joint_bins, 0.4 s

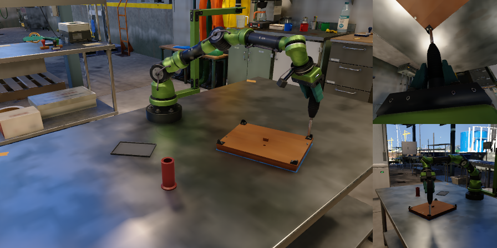R joints -29 57 -43 45 -83 -97 127, 582 247 195, 12 54 -84, -98 20 -1, 37. Camera 1079 -730 534, -71 57 -40, 63 78 -2

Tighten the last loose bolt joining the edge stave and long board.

135 130 133 115 130 118 134 76
